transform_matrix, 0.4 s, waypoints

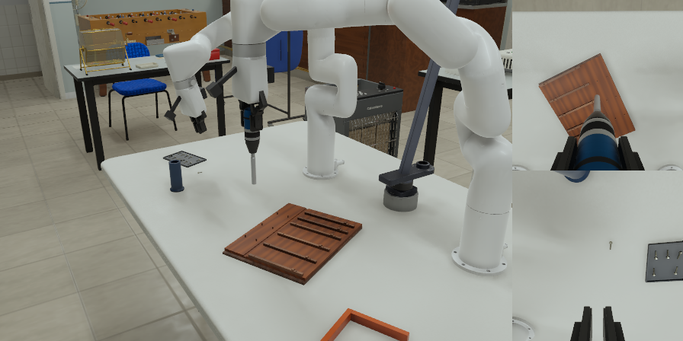R 418 -543 184, -25 0 -97, 20 -98 -5, 10. L 492 -19 351, 0 0 -100, 0 -100 0, 37. Camera 1018 978 688, -44 -81 -39, -88 48 -3
right matrix: 0.947 0.204 -0.249 0.418 0.211 -0.977 0.000 -0.543 -0.244 -0.053 -0.968 0.184; gripper: 0.010
left matrix: 1.000 -0.005 -0.002 0.492 -0.005 -1.000 0.001 -0.019 -0.002 -0.001 -1.000 0.351; gripper: 0.037

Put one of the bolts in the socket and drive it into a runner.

right matrix: 0.960 0.144 -0.240 0.413 0.138 -0.990 -0.043 -0.563 -0.243 0.009 -0.970 0.063
left matrix: 1.000 -0.005 -0.002 0.492 -0.005 -1.000 0.001 -0.019 -0.002 -0.001 -1.000 0.353; gripper: 0.027
